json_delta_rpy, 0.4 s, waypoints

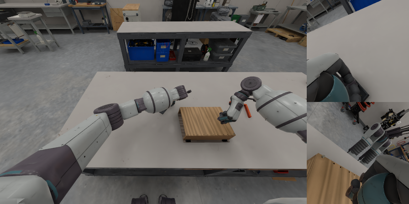R 516 -413 131, 15 38 -91, -91 41 1, 0, tips 47 77 128, 30 53 81, 7 50 80. L 741 -140 3, -7 -5 -100, -83 -55 9, 0, tips 25 -50 132, 28 -67 135, 9 -56 79. Base. Head 0 50. Camera 177 0 708, 64 0 -77, 0 -100 0

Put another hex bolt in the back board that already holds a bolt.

{"right": {"position": {"x": 0.5, "y": 0.1, "z": 0.9}, "thumb": {"thumb_x": -0.4, "thumb_y": 2.6, "thumb_z": -1.6}, "index": {"index_x": -0.1, "index_y": -0.7, "index_z": -0.3}, "middle": {"middle_x": 0.0, "middle_y": -0.1, "middle_z": 0.4}}, "left": {"position": {"x": 8.2, "y": 12.1, "z": -2.5}, "rotation": {"roll": 4.2, "pitch": -6.0, "yaw": -0.1}, "thumb": {"thumb_x": 0.5, "thumb_y": -1.9, "thumb_z": -0.6}, "index": {"index_x": 0.1, "index_y": 1.7, "index_z": -0.7}, "middle": {"middle_x": 0.0, "middle_y": 0.0, "middle_z": 2.1}}, "base": {"forward": 0.0, "left": 0.1, "turn_left": 0.0}}
